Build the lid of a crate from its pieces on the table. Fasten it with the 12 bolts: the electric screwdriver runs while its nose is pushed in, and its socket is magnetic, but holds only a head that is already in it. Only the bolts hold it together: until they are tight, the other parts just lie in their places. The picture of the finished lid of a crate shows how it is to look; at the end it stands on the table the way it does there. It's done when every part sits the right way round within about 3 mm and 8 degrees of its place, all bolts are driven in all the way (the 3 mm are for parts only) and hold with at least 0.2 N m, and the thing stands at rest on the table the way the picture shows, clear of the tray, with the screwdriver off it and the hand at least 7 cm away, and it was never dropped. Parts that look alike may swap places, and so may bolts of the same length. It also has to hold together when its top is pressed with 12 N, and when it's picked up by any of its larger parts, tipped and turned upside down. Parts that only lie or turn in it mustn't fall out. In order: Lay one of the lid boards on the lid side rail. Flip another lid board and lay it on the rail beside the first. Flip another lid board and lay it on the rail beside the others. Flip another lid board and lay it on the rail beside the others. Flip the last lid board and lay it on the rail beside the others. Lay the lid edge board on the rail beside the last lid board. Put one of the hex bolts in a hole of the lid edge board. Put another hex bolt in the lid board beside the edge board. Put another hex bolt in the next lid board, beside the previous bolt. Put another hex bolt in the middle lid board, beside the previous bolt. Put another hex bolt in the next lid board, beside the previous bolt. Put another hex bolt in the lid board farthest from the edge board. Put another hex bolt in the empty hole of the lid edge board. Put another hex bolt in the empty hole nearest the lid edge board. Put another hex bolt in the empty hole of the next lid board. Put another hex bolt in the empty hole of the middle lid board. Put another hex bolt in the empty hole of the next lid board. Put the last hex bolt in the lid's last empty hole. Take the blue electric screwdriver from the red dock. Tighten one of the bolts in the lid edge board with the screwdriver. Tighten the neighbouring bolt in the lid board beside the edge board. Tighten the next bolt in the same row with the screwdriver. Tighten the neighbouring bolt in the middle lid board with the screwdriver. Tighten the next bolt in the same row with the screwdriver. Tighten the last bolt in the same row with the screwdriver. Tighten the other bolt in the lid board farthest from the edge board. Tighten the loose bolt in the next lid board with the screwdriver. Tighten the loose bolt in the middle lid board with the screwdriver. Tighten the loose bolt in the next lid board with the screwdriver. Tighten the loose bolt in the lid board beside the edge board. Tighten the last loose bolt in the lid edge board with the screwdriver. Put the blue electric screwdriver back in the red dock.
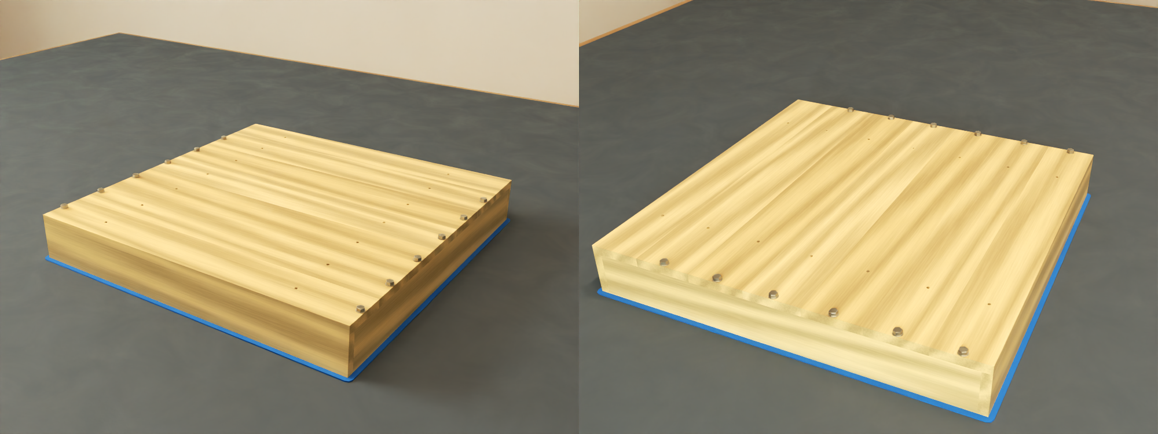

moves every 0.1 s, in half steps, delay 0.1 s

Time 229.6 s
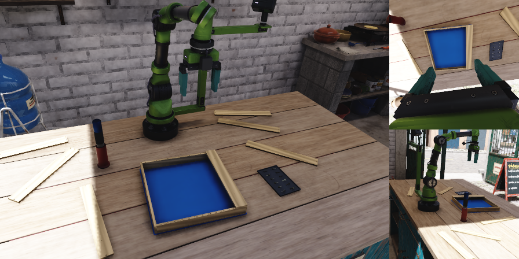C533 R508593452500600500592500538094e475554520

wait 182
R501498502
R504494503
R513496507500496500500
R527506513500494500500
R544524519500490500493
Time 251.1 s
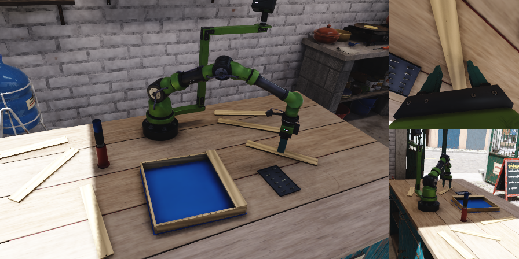C533 R604677498500600500540501592060e532593508

hold
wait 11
R500506500
R501514502
R501524502
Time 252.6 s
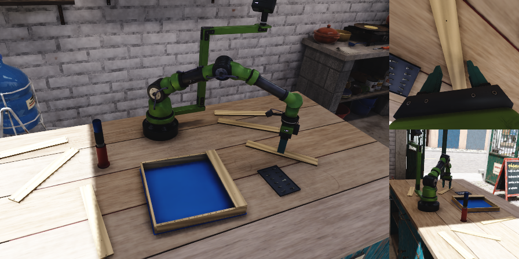C533 R604677498500600500540500592060e532593508

R503530501
R503526501
R502516499
R500508500
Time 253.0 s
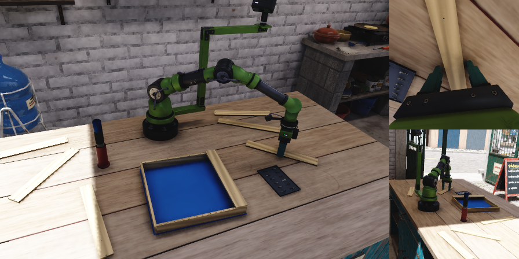C533 R605683498500600500540500592060e533596508

R500504500500502500500
hold
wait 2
R500498500500500500460
R500498500500500500460
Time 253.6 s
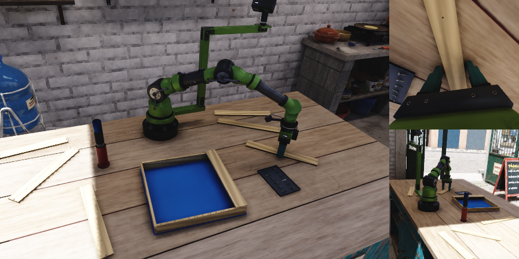C533 R605684498500600500541500591060e533596508

R500500500500500500460
hold
hold
R500500500500500500460
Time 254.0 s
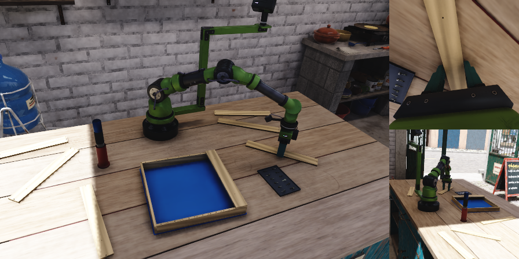C533 R605684498500600500541500591045e533596508

R500500500500500500490
R500500500500500500490
R500500500500500500490
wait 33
R498496501
R498488501
R499474498
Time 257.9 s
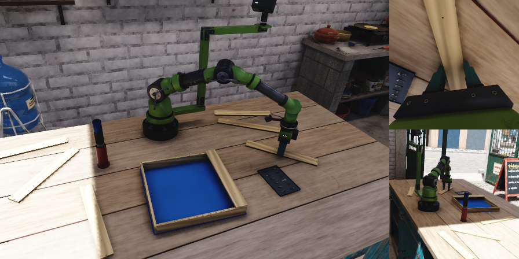C533 R604683498500600500541500591044e533596508

R498460496498500501500
R492448489491500505500
R480442479482500509500
R463446465472500515500
